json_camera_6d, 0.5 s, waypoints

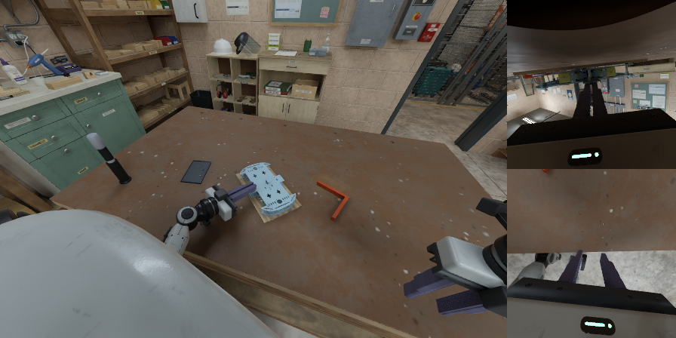R 344 255 334, 0 73 68, 88 32 -34, 44. L -7 69 664, 76 -32 57, -65 -49 58, 6. Base. Head 33 43. Camera 558, 0 -73 -68
{"right": {"position": [0.344, 0.255, 0.334], "rotation": [0.467, -0.602, 0.648, 0.884, 0.317, -0.343], "gripper": 0.044}, "left": {"position": [-0.007, 0.069, 0.664], "rotation": [-0.095, 0.808, 0.581, -0.649, -0.493, 0.580], "gripper": 0.006}, "base": [0.000, 0.000, 0.000], "head": [0.576, 0.750]}

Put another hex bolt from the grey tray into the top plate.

{"right": {"position": [0.344, 0.255, 0.335], "rotation": [0.467, -0.602, 0.648, 0.884, 0.317, -0.343], "gripper": 0.044}, "left": {"position": [-0.007, 0.072, 0.664], "rotation": [-0.102, 0.810, 0.578, -0.651, -0.493, 0.576], "gripper": 0.000}, "base": [0.000, 0.000, 0.000], "head": [0.575, 0.750]}
